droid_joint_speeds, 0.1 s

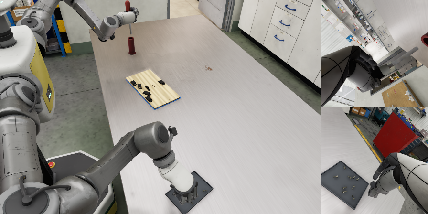R joints 31 95 -49 131 47 -85 115, 503 -517 86, 0 1 -100, 50 -87 -1, 0, tips 18 39 122, 19 63 124, 7 47 80, -11 43 71. L joints 82 92 -112 129 -6 -95 36, 573 548 265, 17 98 0, -98 17 0, 22, tips 15 -31 134, 25 -69 135, 6 -69 135, -11 -69 131. Torso joints 602. Base. Camera 327 -848 794, 22 70 -67, 95 -30 0

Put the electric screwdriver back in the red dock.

[0.00, 0.00, 0.00, 0.00, 0.00, 0.00, 0.00, 1.00, 0.000, 0.000, 0.000, 0.000, 0.000, 0.000, 0.000, 0.000, 0.000, 0.000, 0.000, 0.000, -0.03, 0.07, -0.04, 0.06, -0.07, 0.10, -0.05, 0.93, 0.000, 0.000, 0.000, 0.000, 0.000, 0.000, 0.000, 0.000, 0.000, 0.000, 0.000, 0.000, 0.000, 0.000, 0.000, 0.00]
